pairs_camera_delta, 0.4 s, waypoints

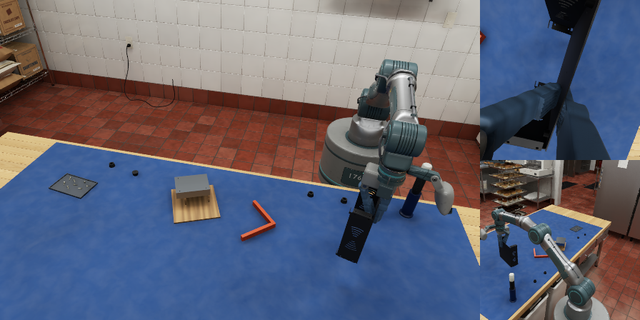R 363 151 933, -5 81 59, 88 31 -36, 1. Base. Camera 884, 3 -81 -59

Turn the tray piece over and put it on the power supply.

position x=+0 y=-2 z=-1 rotation rx=+0.3 ry=+0.0 rz=-0.1 grip=-1 | base forward=+3 left=-31 turn_left=+0.0
